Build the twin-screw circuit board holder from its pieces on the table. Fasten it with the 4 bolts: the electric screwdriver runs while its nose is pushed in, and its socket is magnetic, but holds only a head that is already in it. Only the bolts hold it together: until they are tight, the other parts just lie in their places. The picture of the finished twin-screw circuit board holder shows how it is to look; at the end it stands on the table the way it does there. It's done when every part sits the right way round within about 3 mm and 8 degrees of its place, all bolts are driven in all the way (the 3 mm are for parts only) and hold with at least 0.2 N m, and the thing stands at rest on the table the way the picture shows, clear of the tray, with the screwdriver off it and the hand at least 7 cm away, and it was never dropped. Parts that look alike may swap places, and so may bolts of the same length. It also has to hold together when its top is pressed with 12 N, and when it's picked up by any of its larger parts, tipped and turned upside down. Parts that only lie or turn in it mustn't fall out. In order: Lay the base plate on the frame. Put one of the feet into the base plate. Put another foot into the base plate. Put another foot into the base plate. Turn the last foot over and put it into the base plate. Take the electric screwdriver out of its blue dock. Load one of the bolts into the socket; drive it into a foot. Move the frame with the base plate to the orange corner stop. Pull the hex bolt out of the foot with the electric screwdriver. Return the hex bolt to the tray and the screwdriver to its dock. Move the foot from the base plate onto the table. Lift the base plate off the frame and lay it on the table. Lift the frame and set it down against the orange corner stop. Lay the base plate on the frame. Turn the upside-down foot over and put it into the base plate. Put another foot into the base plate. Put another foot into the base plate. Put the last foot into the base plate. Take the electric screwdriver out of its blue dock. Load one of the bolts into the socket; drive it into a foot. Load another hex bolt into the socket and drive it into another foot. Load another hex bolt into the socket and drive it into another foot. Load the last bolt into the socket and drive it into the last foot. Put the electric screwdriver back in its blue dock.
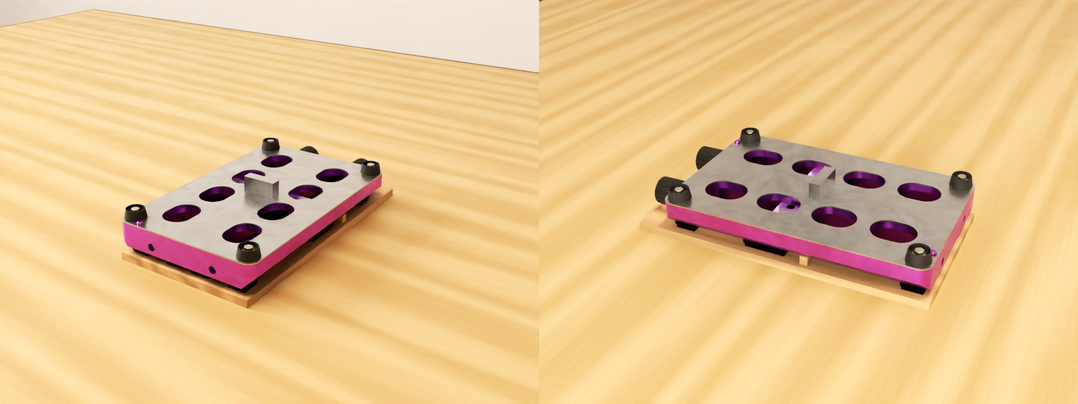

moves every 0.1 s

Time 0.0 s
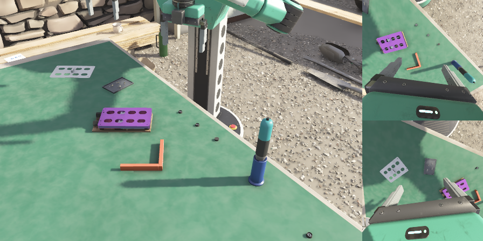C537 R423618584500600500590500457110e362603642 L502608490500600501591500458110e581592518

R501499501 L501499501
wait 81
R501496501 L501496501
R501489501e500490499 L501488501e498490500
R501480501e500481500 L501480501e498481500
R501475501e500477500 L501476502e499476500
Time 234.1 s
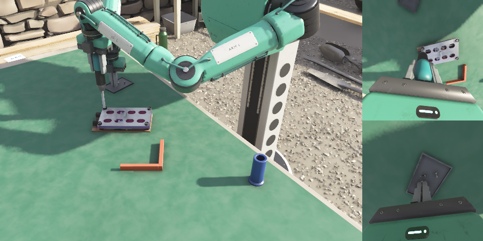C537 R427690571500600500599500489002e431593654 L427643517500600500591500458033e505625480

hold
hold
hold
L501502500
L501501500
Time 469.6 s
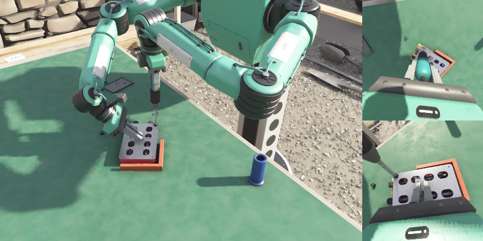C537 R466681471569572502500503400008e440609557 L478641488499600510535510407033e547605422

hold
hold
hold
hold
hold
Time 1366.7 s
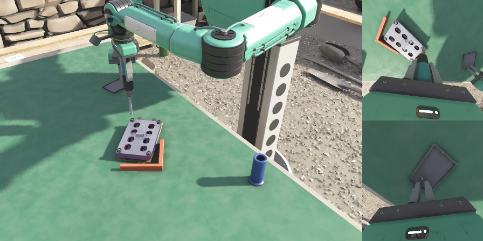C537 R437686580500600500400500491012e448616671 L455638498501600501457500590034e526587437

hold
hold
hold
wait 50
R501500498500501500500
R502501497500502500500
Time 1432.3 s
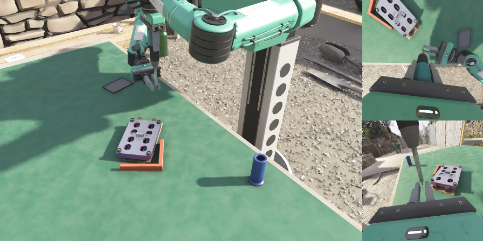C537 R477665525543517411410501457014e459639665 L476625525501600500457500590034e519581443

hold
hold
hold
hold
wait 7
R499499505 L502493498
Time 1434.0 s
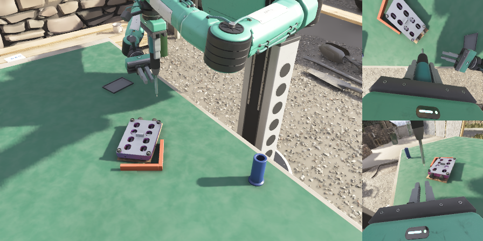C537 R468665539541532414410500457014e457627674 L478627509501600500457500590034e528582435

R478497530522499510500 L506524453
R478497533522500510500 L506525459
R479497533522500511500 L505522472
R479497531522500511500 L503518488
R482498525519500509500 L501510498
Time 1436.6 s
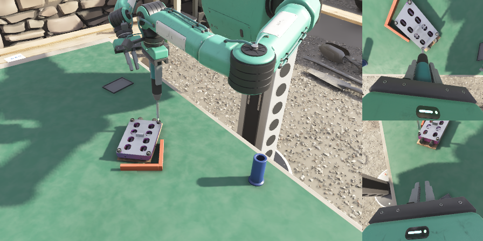C537 R453664559528577442410500457014e451601681 L479640494501600500457500590034e541591425

hold
hold
hold
hold
hold
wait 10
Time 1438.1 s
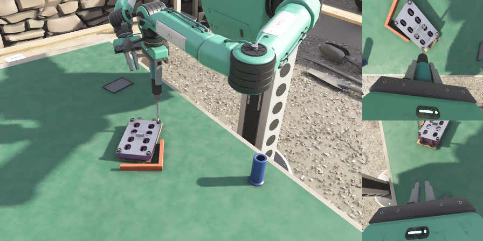C537 R453664559528577442410500457014e451601681 L479640494501600500457500590034e541591425

hold
hold
hold
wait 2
L502499501e499497500
L502501502
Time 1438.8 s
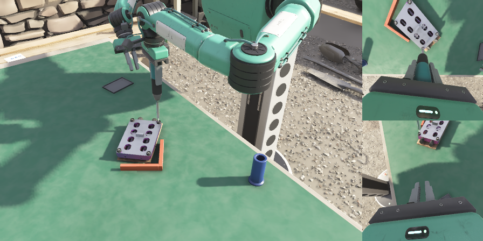C537 R453664559528577442410500457014e451601681 L480640495501600500457500590034e541591425

L501502502
L501502501
L502503501
L503503500
L502502500
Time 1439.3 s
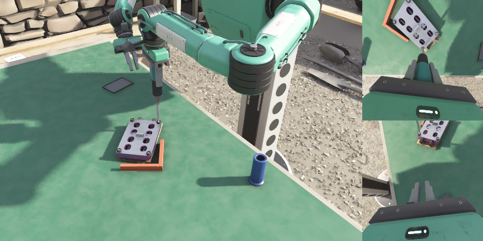C537 R453664559528577442410500457014e451602681 L480642495501600501457500590034e541591425

L501498500
hold
L501498499
hold
hold
hold
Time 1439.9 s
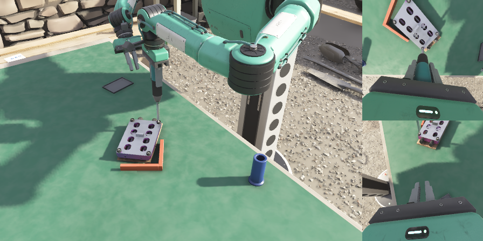C537 R453664559528577442410500457014e451602681 L480642495501600500457500590034e541591425

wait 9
L502499500
L502500500
L502502500
L501502500
L501502500
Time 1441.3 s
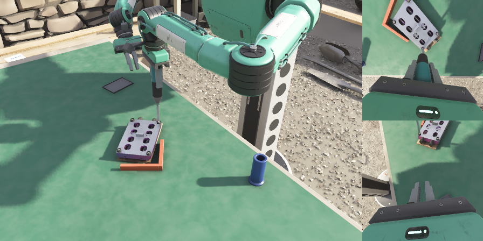C537 R453664559528577442410500457014e451602681 L480643495501600500457500590034e541592425

L502501500
L502501500
L502503500
hold
L501497500
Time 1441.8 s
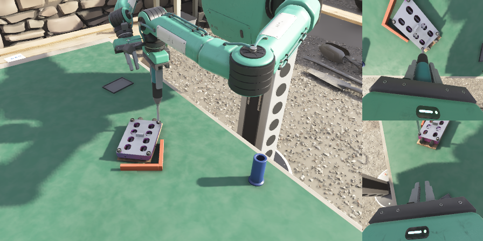C537 R453664559528577442410500457014e451602681 L480644495500600500457500590034e541593425

L501497500
hold
hold
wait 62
L502499500
L502500500
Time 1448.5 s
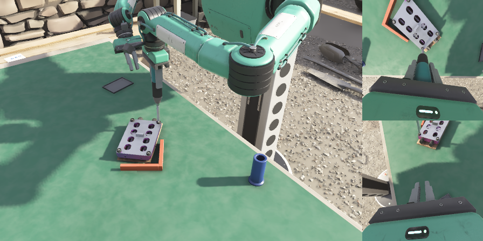C537 R453664559528577442410500457014e451602681 L480644495501600500457500590034e541592425

L502501500
L501502499
L501503499
L501503499
L502503499
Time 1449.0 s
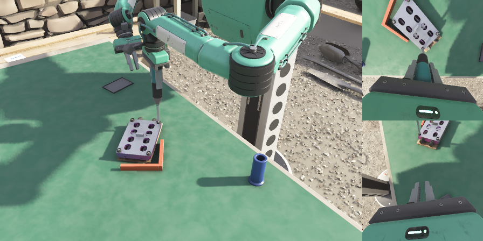C537 R453664559528577442410500457014e451602681 L480644495501600500457500590034e541593425

L502503499
L502504499
L502504500
L502504500
hold
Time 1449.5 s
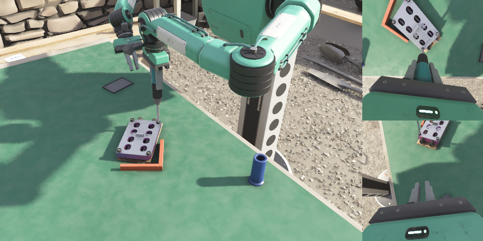C537 R453664559528577442410500457014e451602681 L480645495500600500457500590034e541593425

hold
hold
hold
hold
hold
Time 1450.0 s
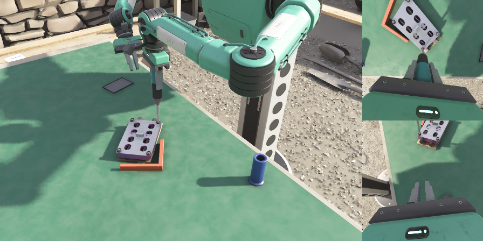C537 R453664559528577442410500457014e451602681 L480645495500600500457500590034e541593425

hold
hold
hold
hold
hold
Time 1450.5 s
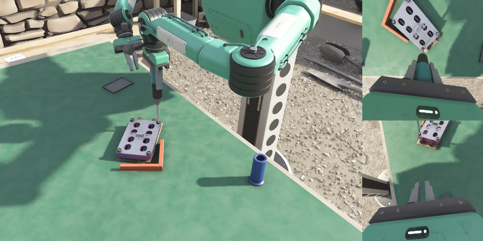C537 R453664559528577442410500457014e451602681 L480645495500600500457500590034e541593425

hold
hold
hold
hold
hold
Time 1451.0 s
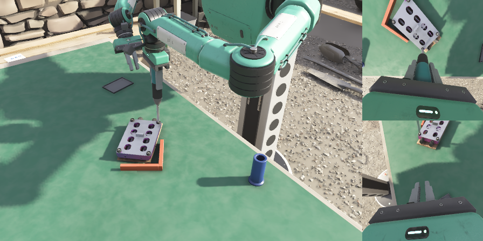C537 R453664559528577442410500457014e451602681 L480645495500600500457500590034e541593425

hold
hold
hold
hold
hold
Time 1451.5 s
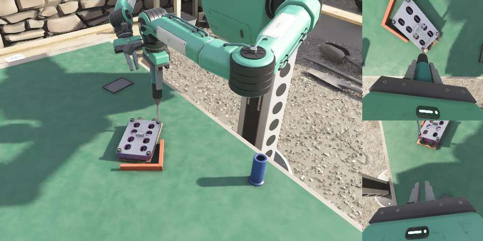C537 R453664559528577442410500457014e451602681 L480645495500600500457500590034e541593425

hold
hold
L502502500
L502500499
L502498500
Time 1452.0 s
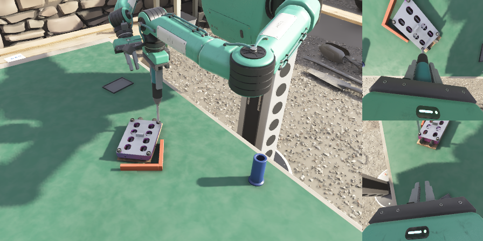C537 R453664559528577442410500457014e451602681 L480644495500600500457500590034e541593425

L502497500
L502498500
hold
hold
hold
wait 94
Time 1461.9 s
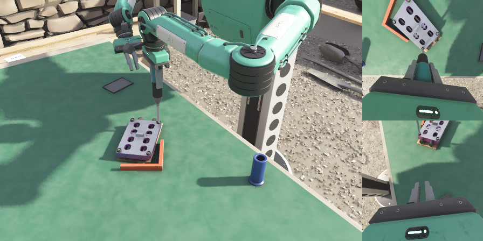C537 R453664559528577442410500457014e451602681 L480644495501600500457500590034e541593425

L502498500
hold
L501497500
hold
L501498500
hold
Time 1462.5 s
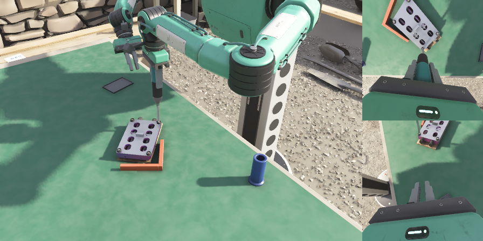C537 R453664559528577442410500457014e451602681 L480644495501600500457500590034e541592425

L501500500
L501500500
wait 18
L502500500
L502501499
hold
hold
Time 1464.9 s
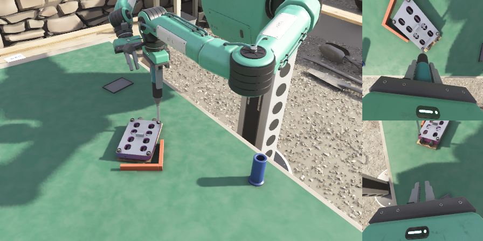C537 R453664559528577442410500457014e451602681 L480644495501600501457500590034e541593425

L501501500
hold
L501502500
hold
L502503500
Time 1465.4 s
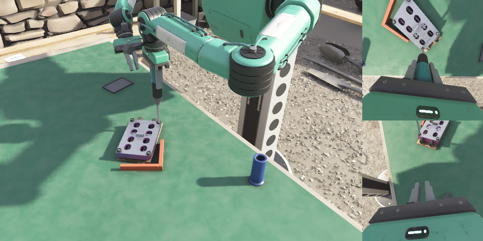C537 R453664559528577442410500457014e451602681 L480644495501600500457500590034e541593425

hold
hold
L502502499
L501503499
hold
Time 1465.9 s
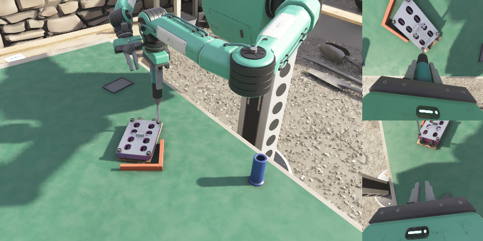C537 R453664559528577442410500457014e451602681 L480644495500600500457500590034e541593425

hold
L502503500
hold
hold
hold
